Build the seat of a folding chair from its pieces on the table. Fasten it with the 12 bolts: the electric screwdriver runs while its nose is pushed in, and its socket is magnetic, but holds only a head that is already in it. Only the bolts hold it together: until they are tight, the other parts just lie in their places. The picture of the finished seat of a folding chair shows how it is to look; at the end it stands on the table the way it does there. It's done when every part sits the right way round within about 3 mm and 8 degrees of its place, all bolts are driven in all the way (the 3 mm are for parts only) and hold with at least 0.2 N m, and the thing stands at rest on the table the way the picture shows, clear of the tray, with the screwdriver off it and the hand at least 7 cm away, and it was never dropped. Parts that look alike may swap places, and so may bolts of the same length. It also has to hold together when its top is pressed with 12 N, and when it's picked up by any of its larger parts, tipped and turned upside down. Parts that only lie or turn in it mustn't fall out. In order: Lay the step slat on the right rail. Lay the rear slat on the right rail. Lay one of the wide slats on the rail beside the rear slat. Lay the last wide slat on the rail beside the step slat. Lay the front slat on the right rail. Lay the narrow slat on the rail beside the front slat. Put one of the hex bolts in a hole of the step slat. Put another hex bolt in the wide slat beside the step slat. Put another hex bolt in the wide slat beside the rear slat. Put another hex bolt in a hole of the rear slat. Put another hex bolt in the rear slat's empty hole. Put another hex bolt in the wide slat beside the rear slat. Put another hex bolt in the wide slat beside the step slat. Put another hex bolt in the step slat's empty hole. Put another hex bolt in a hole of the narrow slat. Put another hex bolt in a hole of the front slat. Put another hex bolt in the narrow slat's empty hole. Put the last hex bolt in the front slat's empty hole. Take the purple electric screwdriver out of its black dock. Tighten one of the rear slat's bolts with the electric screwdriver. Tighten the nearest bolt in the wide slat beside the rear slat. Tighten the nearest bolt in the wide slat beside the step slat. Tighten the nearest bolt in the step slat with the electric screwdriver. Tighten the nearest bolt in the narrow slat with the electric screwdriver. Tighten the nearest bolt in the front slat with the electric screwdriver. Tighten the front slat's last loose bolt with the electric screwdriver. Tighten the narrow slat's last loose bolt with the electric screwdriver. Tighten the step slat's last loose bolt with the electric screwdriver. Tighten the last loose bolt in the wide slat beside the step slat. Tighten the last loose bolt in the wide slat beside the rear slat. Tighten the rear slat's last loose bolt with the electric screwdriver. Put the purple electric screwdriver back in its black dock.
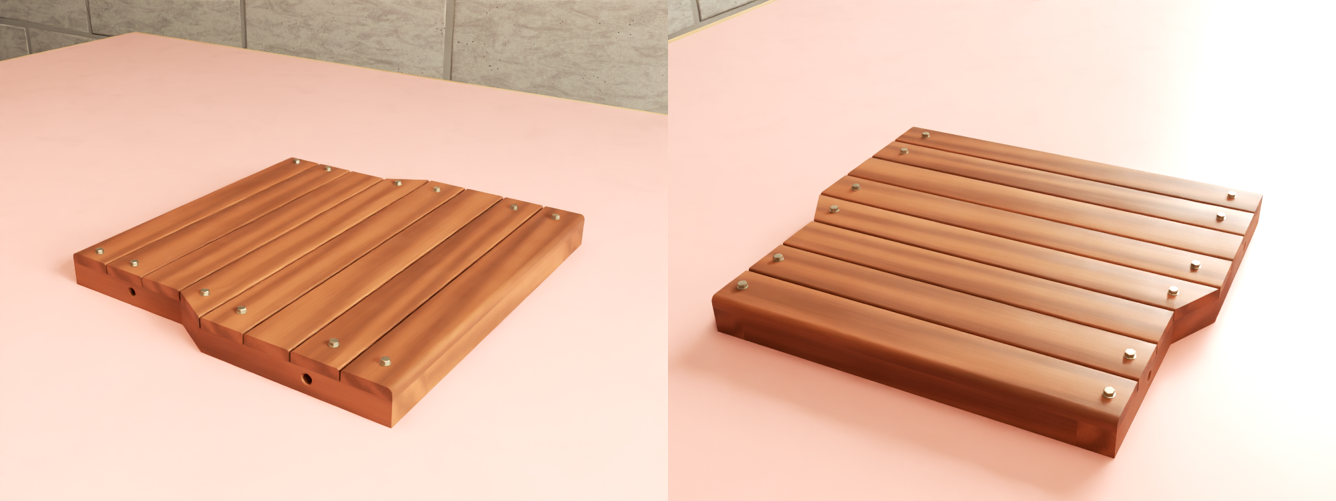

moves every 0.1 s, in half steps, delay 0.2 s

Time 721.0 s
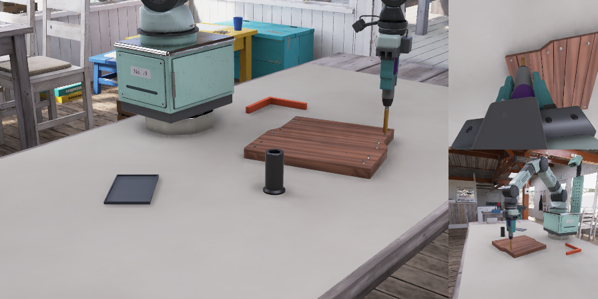C520 R600606653500600500454500411035e537499672

hold
hold
R498508498
hold
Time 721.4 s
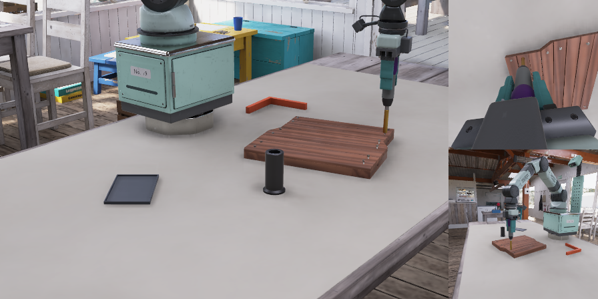C520 R600606653500600500454500411035e537499672

R498510498
hold
hold
hold
